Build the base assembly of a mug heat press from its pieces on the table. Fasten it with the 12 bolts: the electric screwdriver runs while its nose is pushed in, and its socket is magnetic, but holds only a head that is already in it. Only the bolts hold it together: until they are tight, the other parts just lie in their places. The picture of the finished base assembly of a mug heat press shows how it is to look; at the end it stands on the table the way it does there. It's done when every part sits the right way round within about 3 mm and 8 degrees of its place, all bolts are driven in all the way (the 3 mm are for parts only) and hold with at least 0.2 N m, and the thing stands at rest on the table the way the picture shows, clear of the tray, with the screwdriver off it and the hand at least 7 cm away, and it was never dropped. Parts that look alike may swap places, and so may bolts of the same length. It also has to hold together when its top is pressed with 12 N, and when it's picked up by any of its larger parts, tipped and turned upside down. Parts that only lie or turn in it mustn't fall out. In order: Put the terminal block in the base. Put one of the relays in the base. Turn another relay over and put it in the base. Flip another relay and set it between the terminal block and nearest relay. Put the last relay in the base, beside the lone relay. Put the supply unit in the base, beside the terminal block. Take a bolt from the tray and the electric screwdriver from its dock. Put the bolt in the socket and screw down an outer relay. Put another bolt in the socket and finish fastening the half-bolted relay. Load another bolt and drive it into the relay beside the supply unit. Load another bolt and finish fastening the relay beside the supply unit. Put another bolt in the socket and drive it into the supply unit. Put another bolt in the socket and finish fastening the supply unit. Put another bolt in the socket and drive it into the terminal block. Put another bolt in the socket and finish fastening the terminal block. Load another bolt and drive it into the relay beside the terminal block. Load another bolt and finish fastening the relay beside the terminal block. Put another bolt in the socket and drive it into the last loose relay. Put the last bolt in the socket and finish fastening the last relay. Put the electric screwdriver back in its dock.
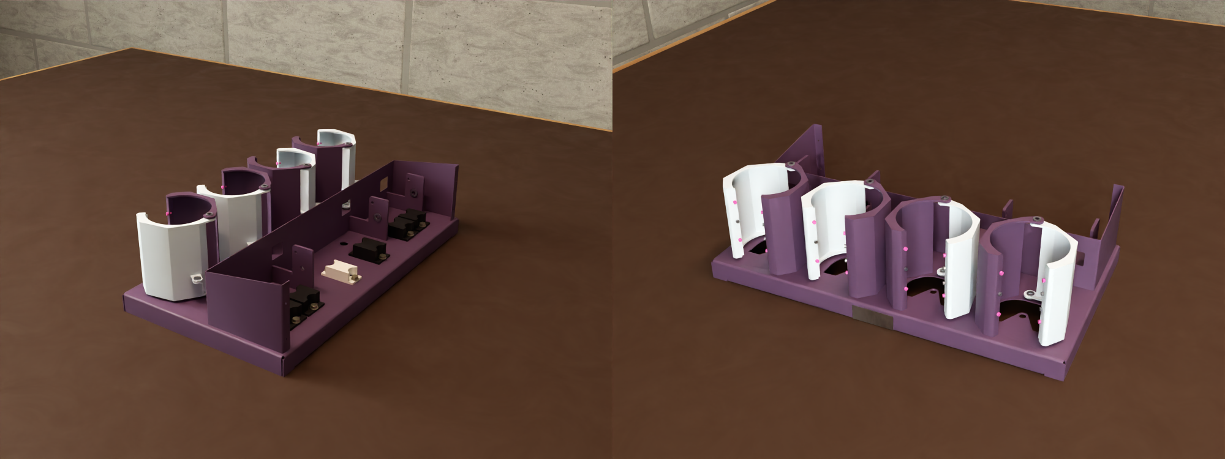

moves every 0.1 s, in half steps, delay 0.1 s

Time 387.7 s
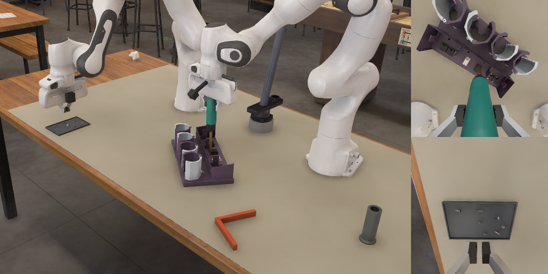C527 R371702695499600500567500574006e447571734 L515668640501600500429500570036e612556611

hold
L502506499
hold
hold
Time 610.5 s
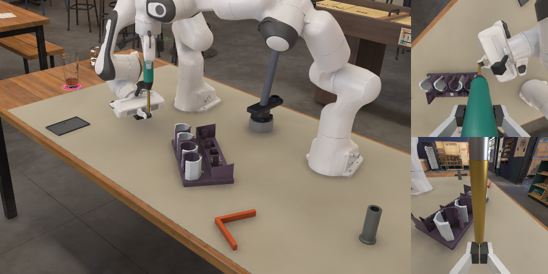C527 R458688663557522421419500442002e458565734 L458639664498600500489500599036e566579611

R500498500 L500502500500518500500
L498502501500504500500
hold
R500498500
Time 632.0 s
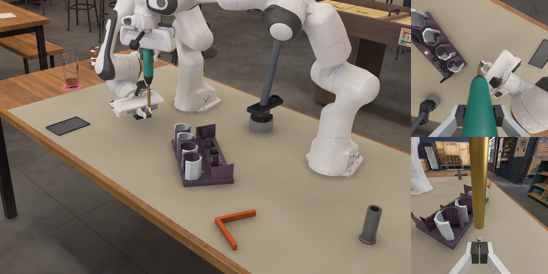C527 R458688664557522421419499442002e458565734 L458634663500600498408500538036e568575618

R454492547501494528500
R434496553503488543500
R414508544506482555500
R402518532507476564500
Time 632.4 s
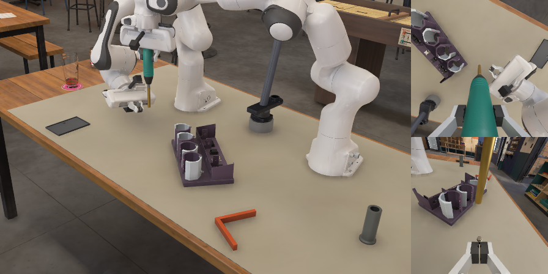C527 R447687673554536424425481437002e462561739 L458634663500600498407500538036e569575618

R398522525507472569500
R402522523511466571500
R406522523513462570500
R408520522515458566500
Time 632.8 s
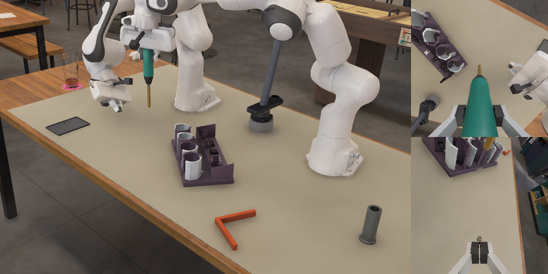C527 R426692679545565439458455421002e463561740 L458634663500600498408500538036e568575618

R408522522517454562500
R408520522519450561500
R407520520521446557500
R402522521523444552500
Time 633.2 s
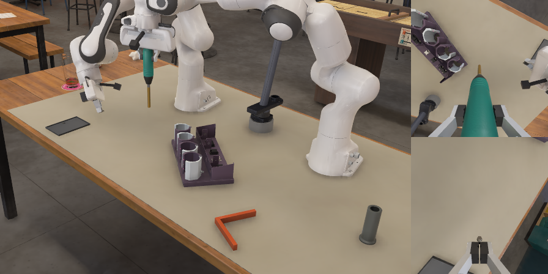C527 R406696684529588461509457410002e461562738 L458634663500600498408500538036e569575618

R399526520527444547500
R399532523528446541500
R400540522527448535500
R412548521523458526500
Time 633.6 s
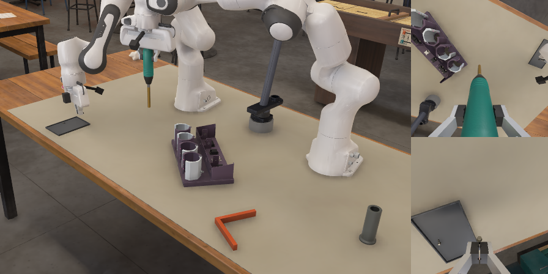C527 R385701689510599487555484418002e454567732 L458634663500600498408500538036e569575618

R430550515518470517500
R451544509512480512500
R473534505
R488524500
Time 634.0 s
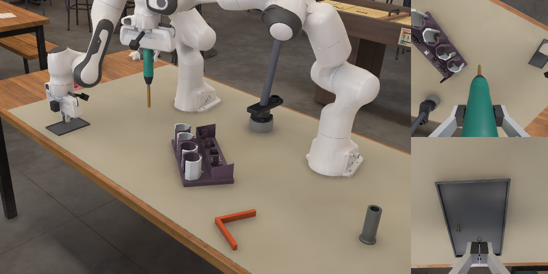C527 R371711692501600500571499430002e446577725 L458634663500600498408500538036e569575618

R494522501
R497520499
R499520498
R500514496
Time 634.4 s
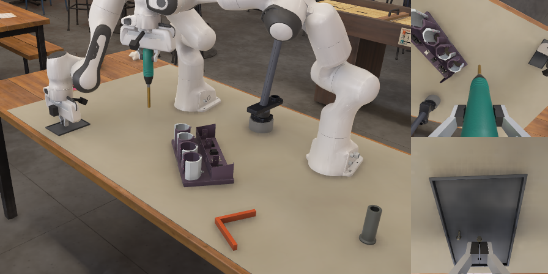C527 R370715692500600500571500430002e443580724 L458634663500600498408500538036e569575618

R500508500501500502500
R500502500501500502514
R500500500500500500510
hold
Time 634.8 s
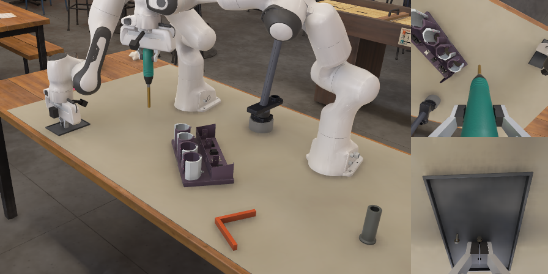C527 R370716692499600500571501430003e442581723 L458634663500600498408500538036e569575618

R500500500
hold
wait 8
R500494500
R500484500
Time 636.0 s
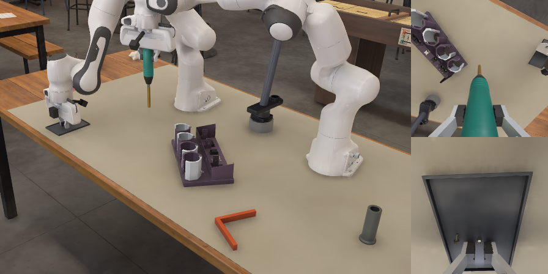C527 R370716692500600500571500430012e442581723 L458634663500600498408500538036e569575618

R498474497500500500503
R494474494
R494480494
R496492498500500500495
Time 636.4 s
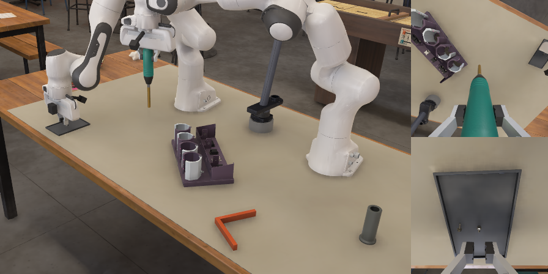C527 R369712691500600500571500430015e444579724 L458634663500600498408500538036e568575618

hold
hold
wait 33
R501504502
R504514502
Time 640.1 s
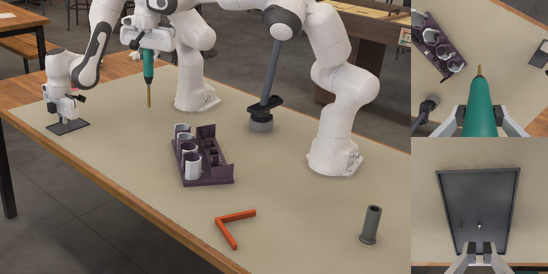C527 R369711691499600500571500430009e444579724 L458634663500600498408500538036e569575618

R505520504
R504520502
R501514502
R500508500
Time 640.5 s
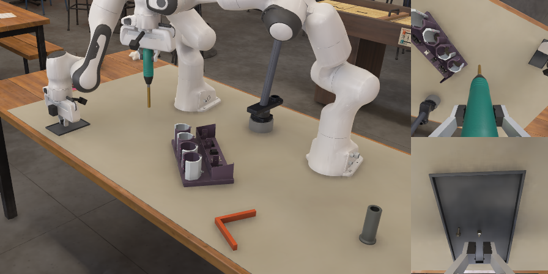C527 R370715692500600500571500430009e443580723 L458634663500600498408500538036e569575618

R500504500
R500504500
R500506500
R500506500
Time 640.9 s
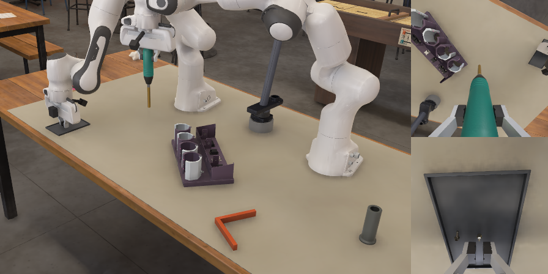C527 R370716692499600500571500430009e442581723 L458634663500600498408500538036e569575618

R502504499
hold
R500500500
R500500500500500500491
hold
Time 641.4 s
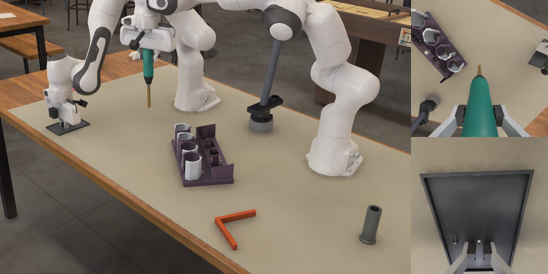C527 R370717692499600500571500430009e442582723 L458634663500600498408500538036e569575618

hold
hold
hold
hold
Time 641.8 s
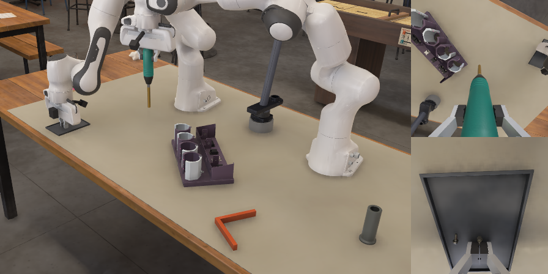C527 R370717692499600500571500430001e442582723 L458634663500600498408500538036e569575618

hold
R500492500
R499486498
R497482499
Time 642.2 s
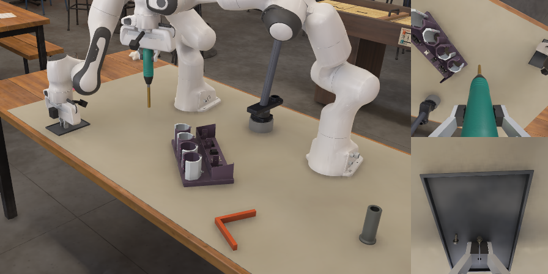C527 R370716692500600500571500430002e442581723 L458634663500600498408500538036e569575618

R498486501
R498490501
hold
hold
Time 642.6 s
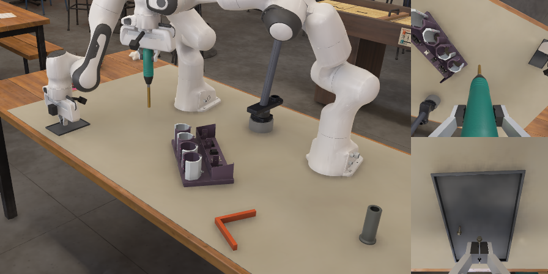C527 R369713692499600500571500430002e443580724 L458634663500600498408500538036e569575618

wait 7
R500498500
R502488499499502498500
R506474499496506498500
R531460493488518491500
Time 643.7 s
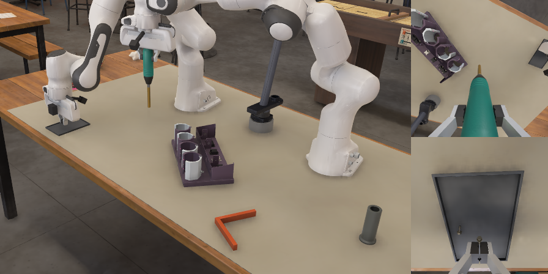C527 R370713692500600499571500430002e444579724 L458634663500600498408500538036e569575618

R563452484481532484500
R585450478477544474500
R597454475472552463500
R596464476470558455500
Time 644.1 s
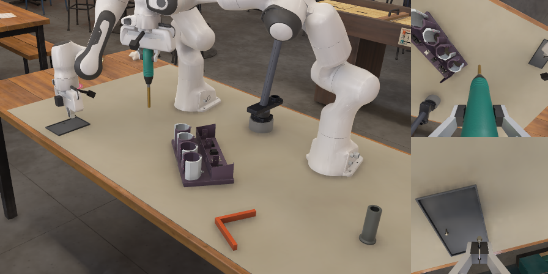C527 R381703689509599486553484417002e450571731 L458634663500600498408500538036e568575618

R594472477472560451500
R591478476475558445500
R587478477478554441500
R585478478482550436500
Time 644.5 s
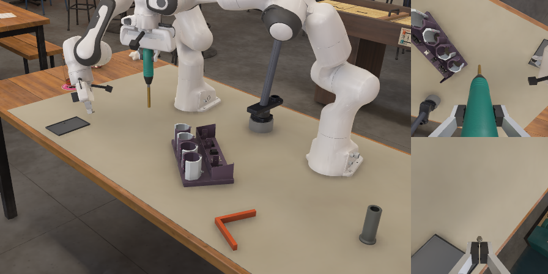C527 R401697684528587459504456410002e456564737 L458634663500600498408500538036e569575618

R587480477482546433500
R591480476486542431500
R594480477488538427500
R598478477490532426500
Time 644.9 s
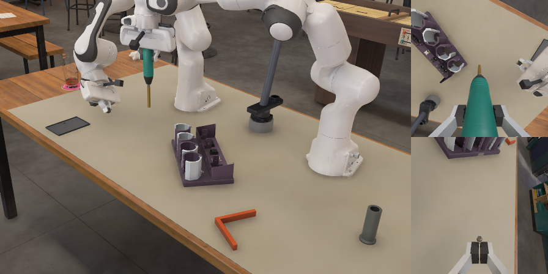C527 R420693679545563437452457423002e458563740 L458634663500600498408500538036e569575618

R604480478491528425500
R605480475493520431500
R600480471493514443500
R587488462496508463500
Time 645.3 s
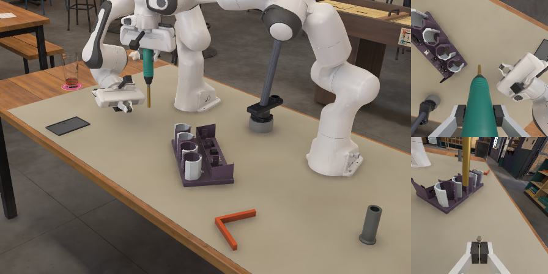C527 R444688673556530422421491440002e457564740 L458634663500600498408500538036e569575618

R572502453498502482500
R553508456
R533508466
R516504481
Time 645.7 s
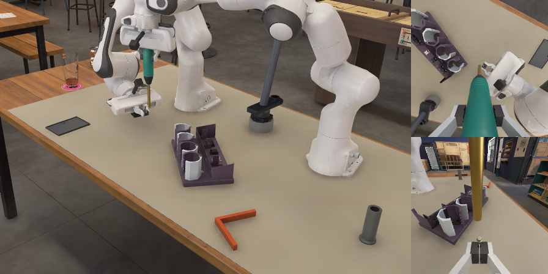C527 R457688664557522421419500441002e457565735 L458634664500600498408500538036e568575618

hold
hold
hold
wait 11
L500502500
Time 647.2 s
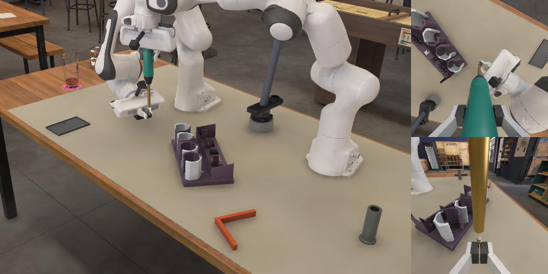C527 R459688663557522421419500441002e457565735 L458634663500600498408500538036e569575618

L502510499
L502516499
L501516497
L500512500
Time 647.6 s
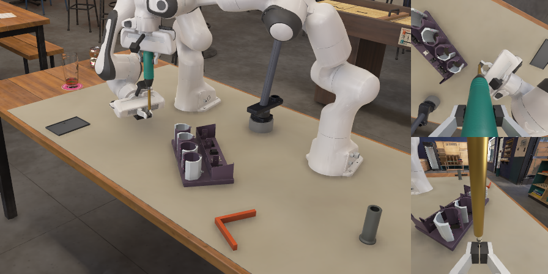C527 R459688663557522421419500441002e457565735 L458637663500600498408500538036e569575617

L500508500
L500506500
L499504498
L499502498
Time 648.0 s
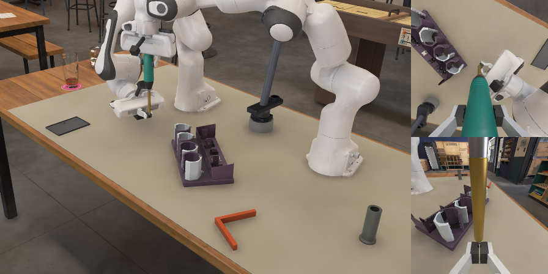C527 R459688663557522421419500441002e457565735 L458639663500600498408500538036e568575617

R500498500
L500500500
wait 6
L500500500500502500500
L500500500500520500500
L501500502500542500500
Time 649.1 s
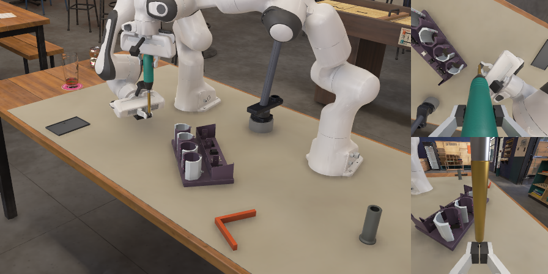C527 R459688663557522421419500441002e457565735 L458639663500600498408500540036e568575617

L501500502500554500500e497508483
L501500502500556500500
L500500500500556500500
L500500500500556500500
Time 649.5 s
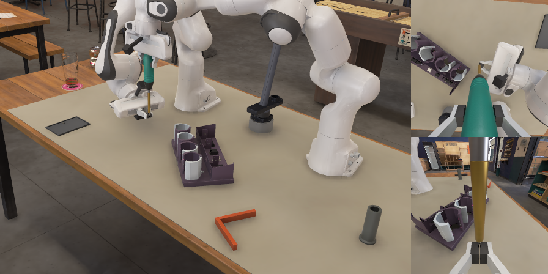C527 R459688663557522421419500441001e457565735 L458639663499600498427500569036e568576615

L500498500500554500500
L500498500502554499500
L500498500500554500500
L501498502500554500500e497510483
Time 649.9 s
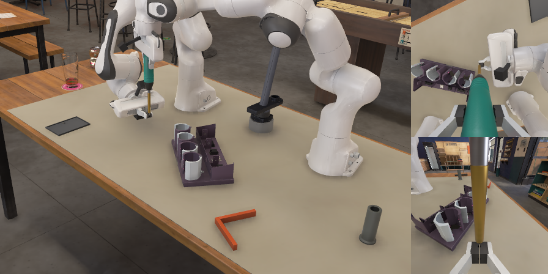C527 R459688663557522421419499441001e457565735 L458639663499600499462500592036e567578612

L502498499500554500500
L501498497502552499500
L500500500500534500500
hold
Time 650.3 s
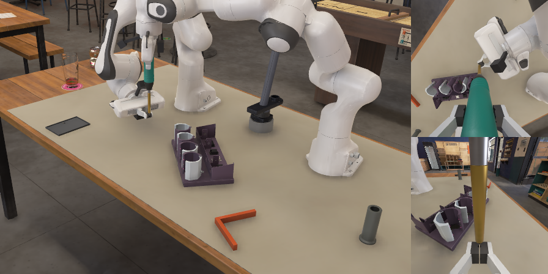C527 R459688663557522421419499441001e457565735 L458639663498600500502500600036e566580609

hold
L500500500
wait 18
R500500500500500500514
R500500500500500500507
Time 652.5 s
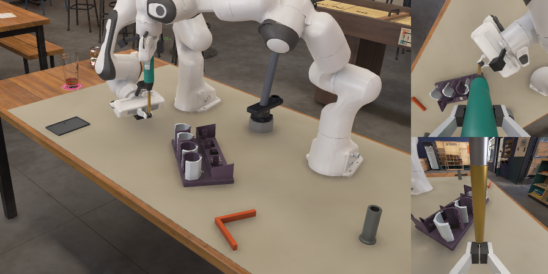C527 R459688663557522421419500441002e457565735 L458640663498600500507500600036e566580609

hold
hold
hold
hold
